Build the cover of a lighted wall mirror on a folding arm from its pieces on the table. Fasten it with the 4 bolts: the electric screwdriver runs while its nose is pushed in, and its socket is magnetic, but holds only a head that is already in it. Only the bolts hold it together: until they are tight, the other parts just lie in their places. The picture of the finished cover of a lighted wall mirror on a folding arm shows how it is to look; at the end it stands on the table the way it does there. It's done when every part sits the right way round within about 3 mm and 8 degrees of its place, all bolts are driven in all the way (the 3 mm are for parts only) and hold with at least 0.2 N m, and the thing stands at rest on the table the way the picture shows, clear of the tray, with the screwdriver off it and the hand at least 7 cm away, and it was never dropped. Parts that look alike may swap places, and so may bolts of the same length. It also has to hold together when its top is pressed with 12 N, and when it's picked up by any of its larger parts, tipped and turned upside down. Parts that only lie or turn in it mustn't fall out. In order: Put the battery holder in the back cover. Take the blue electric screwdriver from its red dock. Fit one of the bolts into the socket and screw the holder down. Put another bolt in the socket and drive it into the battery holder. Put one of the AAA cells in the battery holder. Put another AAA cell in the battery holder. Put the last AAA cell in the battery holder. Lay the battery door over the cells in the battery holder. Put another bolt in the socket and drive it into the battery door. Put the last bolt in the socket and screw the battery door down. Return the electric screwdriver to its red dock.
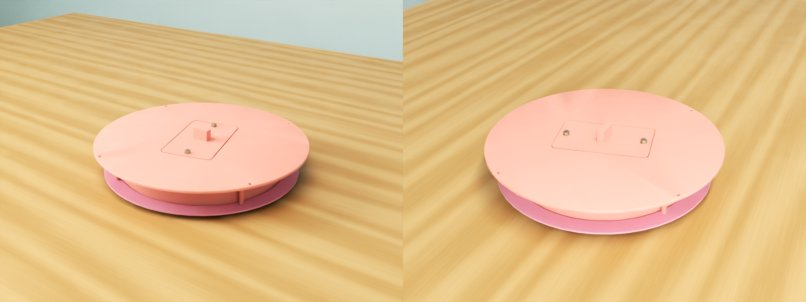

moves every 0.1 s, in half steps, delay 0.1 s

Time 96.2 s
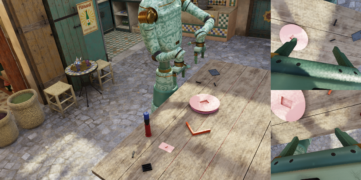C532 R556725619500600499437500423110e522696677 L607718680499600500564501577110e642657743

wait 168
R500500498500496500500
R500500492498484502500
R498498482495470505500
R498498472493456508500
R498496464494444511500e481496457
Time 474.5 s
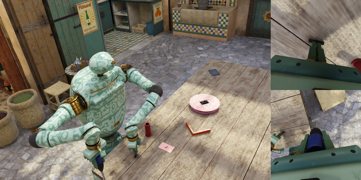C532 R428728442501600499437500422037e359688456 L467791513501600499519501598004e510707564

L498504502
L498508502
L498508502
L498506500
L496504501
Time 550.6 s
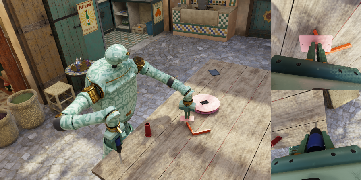C532 R450728470501600499437500422037e380688483 L564775573499600501592501460007e546739640

L565494574500480500500
L566494570500482500500e505494544
L565496568502482500500
L564498572502482500500
L566498572500482498500
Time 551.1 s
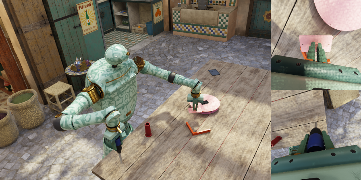C532 R450728470501600499437500422037e380688483 L582774593499600501597501476007e548737654

L570500571500480498500
L572500571500480500500e502492518
L572496571500482500500
L560498563500484498500
L548500553500486498500
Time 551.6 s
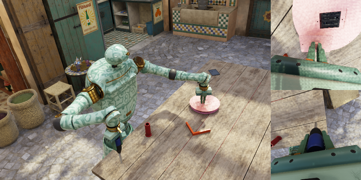C532 R450728470501600499437500422037e380688483 L601774612498600500600502494007e549733661

L533502538502490498500
L521504522502494498500
L510506510
L503506504
hold
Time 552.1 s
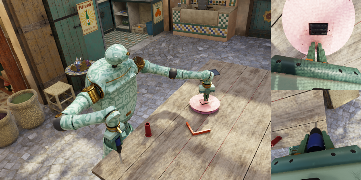C532 R450728470501600499437500422037e380688483 L608775619499600501600501500007e550732662

hold
hold
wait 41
L501502504498500500500
L500504508
L499508513498500500500
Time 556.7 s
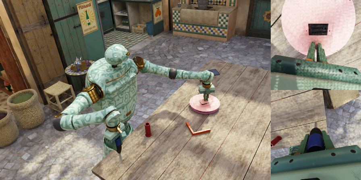C532 R450728470501600499437500422037e380688483 L608776620499600500600501500007e550732662

L499512516496500501500
L499516523494500501500
L499518527494500501500
L499520525496500503500
L500518520496500503500
